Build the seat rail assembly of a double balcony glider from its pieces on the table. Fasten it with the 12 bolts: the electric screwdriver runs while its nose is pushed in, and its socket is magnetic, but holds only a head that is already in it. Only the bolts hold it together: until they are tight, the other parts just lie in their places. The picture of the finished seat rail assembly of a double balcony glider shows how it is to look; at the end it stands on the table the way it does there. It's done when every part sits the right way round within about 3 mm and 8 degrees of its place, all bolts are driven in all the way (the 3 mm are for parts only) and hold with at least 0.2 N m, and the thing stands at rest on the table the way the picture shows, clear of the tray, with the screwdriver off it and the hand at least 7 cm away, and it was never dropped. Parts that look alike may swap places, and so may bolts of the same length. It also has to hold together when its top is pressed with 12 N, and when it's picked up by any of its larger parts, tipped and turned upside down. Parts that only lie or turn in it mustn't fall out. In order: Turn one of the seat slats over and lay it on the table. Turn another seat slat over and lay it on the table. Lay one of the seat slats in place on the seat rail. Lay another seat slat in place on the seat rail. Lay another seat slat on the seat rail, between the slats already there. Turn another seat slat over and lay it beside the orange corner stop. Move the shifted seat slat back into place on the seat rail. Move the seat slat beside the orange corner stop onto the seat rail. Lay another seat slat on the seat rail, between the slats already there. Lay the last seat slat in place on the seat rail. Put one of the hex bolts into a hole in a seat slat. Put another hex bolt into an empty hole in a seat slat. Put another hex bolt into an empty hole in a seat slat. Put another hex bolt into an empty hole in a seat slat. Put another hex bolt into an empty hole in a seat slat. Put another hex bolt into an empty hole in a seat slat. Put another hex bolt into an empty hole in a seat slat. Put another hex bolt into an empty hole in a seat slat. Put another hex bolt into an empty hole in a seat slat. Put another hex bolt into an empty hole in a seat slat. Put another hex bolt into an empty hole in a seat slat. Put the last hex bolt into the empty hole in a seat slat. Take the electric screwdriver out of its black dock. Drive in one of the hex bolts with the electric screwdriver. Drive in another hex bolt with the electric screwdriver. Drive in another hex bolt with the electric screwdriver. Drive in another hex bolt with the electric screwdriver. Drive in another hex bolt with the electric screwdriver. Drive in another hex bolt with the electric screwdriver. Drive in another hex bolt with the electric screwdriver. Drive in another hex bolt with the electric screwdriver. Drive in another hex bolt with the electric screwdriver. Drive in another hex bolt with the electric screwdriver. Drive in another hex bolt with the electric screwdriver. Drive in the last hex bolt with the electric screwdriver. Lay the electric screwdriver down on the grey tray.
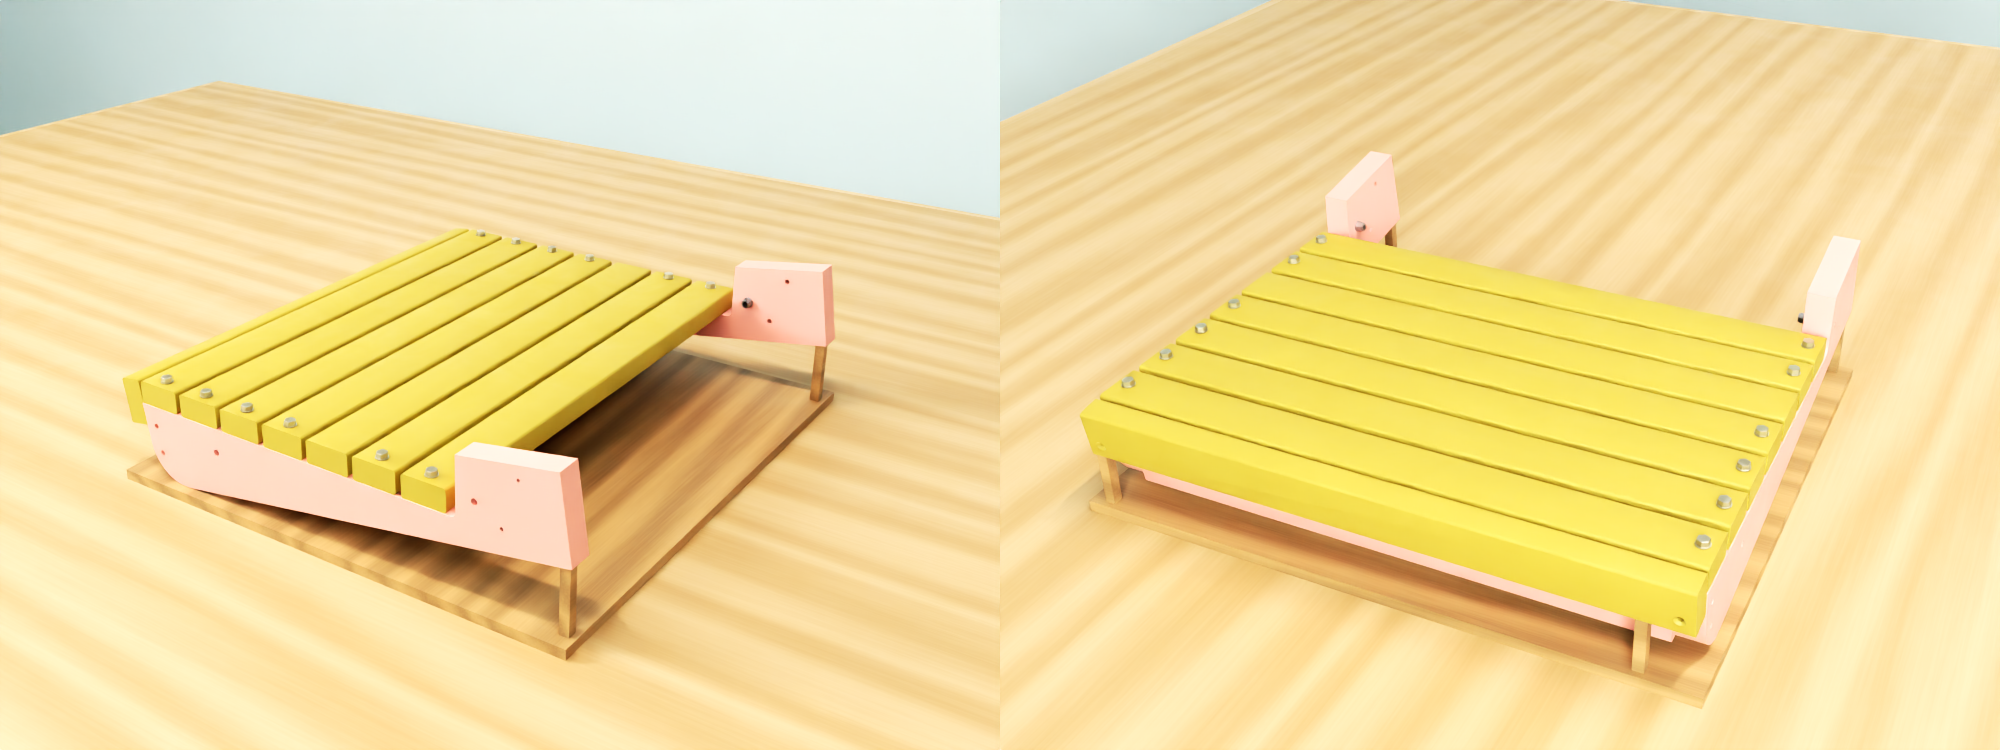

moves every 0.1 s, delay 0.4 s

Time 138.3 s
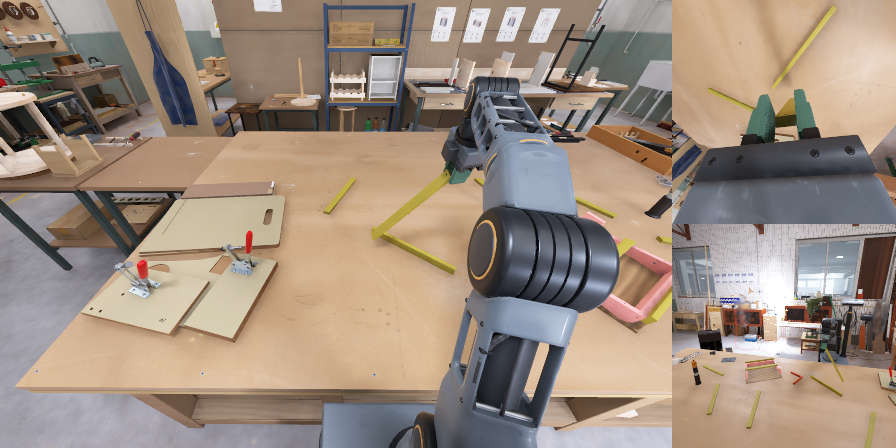C540 R578578385504597524505524403026e554550293

R517510475493509515500
R525510479495506509500
R533510481496503503500
R540511484497501499500
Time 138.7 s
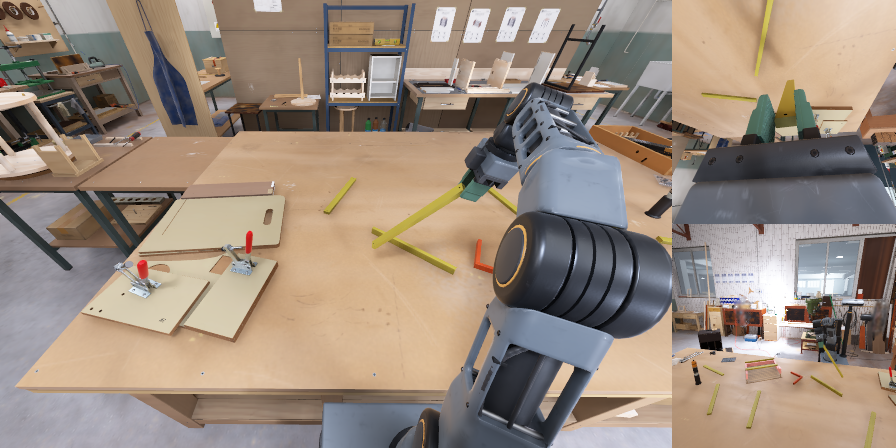C540 R582581368472595513478507403026e559547286

R544512487498501496500
R546514488498501494500
R545516487498500494500
R545519487499500494500
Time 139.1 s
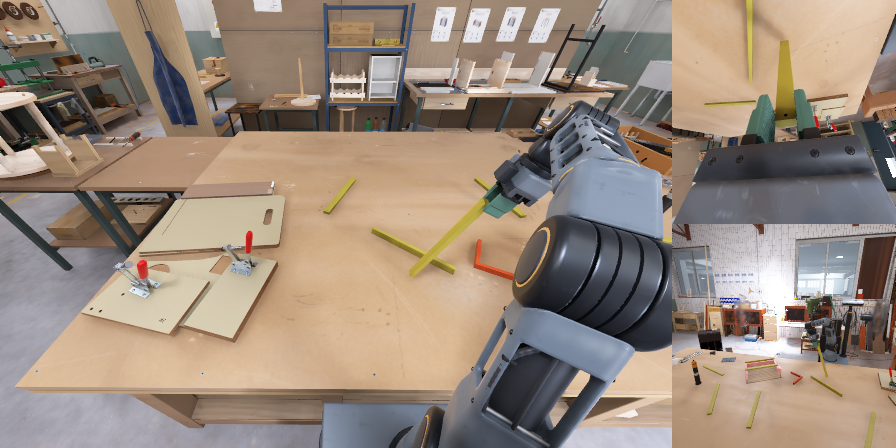C540 R595586360466594509473499404026e564548286

R545522488498500494500
R543526489498500493500
R540528489498500493500
R536531490498500493500
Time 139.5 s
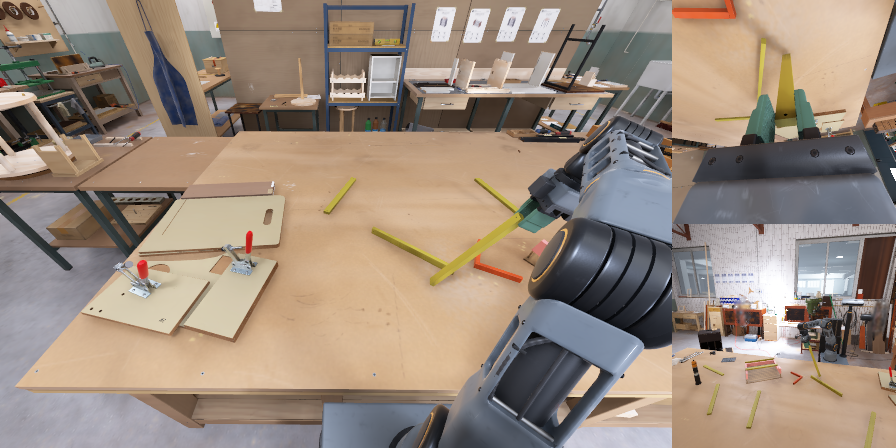C540 R612591355472596507472499404026e570551287

R534534492499500493500
R531537492499500493500
R528538491498500494500
R525539492498500494500
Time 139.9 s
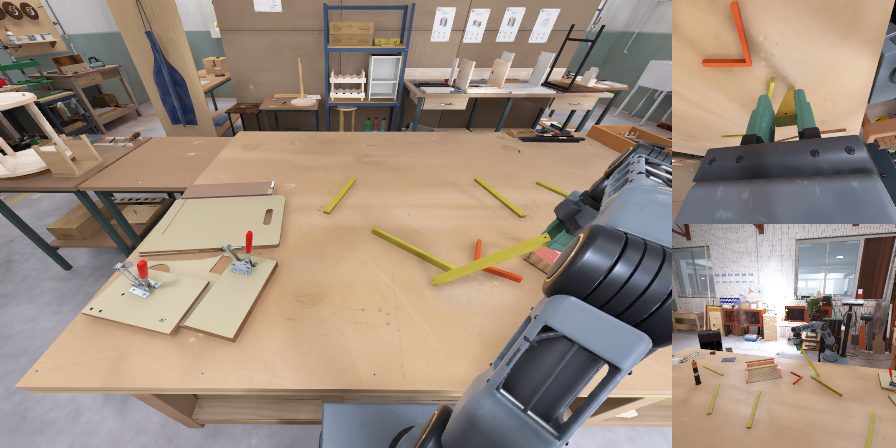C540 R632604349482598504472499404026e579556290

R523542493498500493500
R520544494498500493500
R516544496498500494500
R513542497499500494500
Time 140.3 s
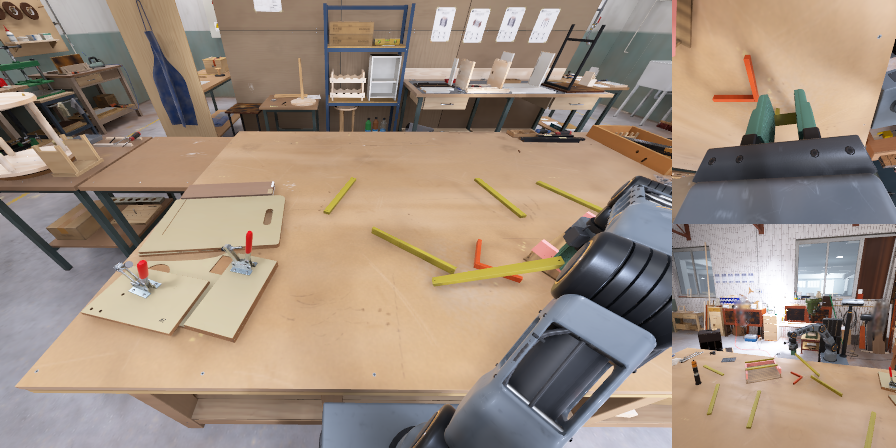C540 R645621345490599502472499404026e585560291

R510540497499500495500
R507535498499500495500
R505531499499500495500
R503525499499500496500
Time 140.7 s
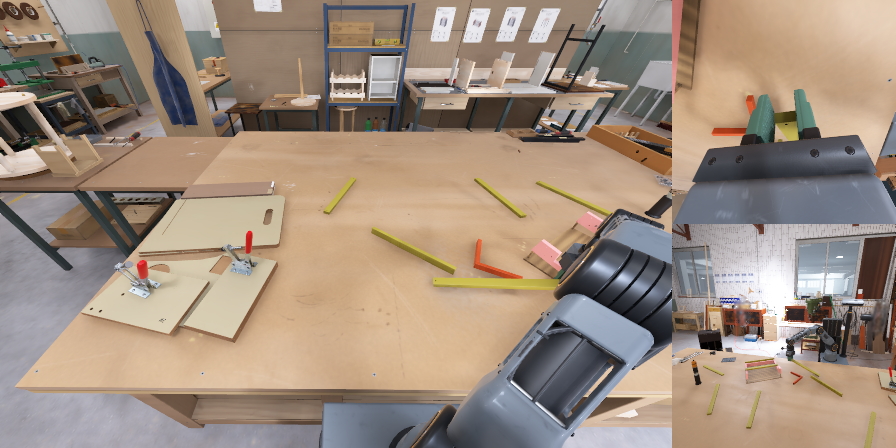C540 R653639343498600499472499404026e589565293

R502519500
R501513500500500498500
R501508501
R501503501
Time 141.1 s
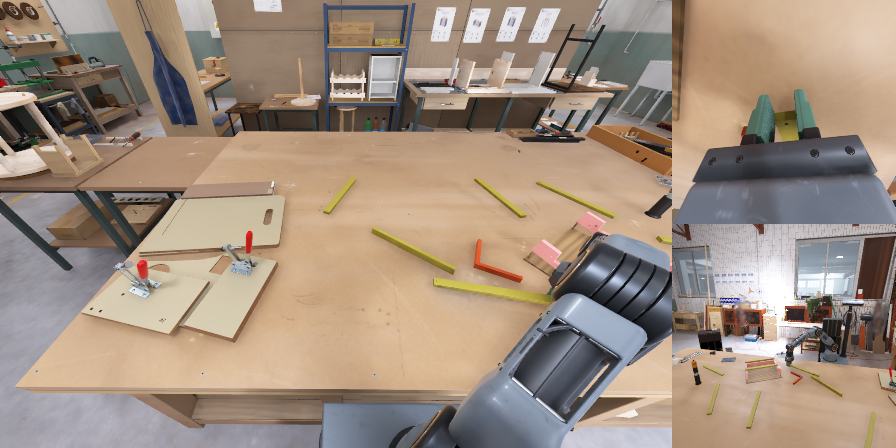C540 R655652342504600498472499404026e592568295

hold
R500500500
hold
hold
